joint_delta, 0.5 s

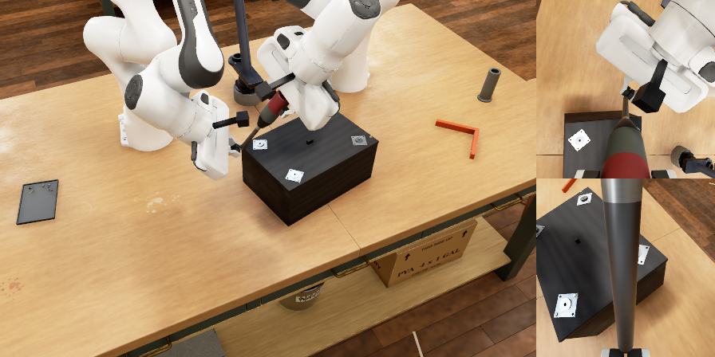R joints -42 -17 46 151 74 58 -110, 473 -234 233, 12 69 -71, 90 -39 -22, 2. L joints 29 31 14 71 25 81 -36, 545 -158 392, -35 -38 -86, -87 -21 45, 36. Camera 1279 -528 998, -64 30 -71, 43 91 0

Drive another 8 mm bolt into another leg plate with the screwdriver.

R500498499500499502501501 L458506557506483495133465
